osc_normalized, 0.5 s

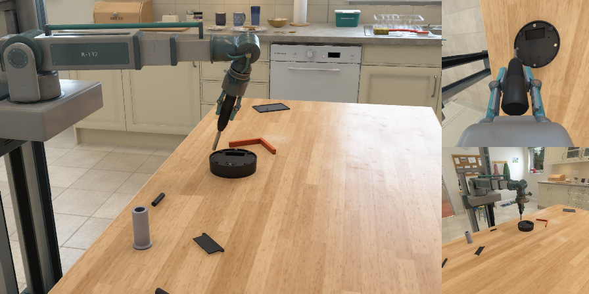R 572 199 210, -34 22 -91, 94 2 -34, 33. Base. Camera 945 -1278 674, -24 90 -36, 97 25 -2

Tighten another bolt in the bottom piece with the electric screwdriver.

[0.047, -0.060, 0.038, -0.358, -0.063, -0.910, 0.99, 0.000, 0.000, 0.000]
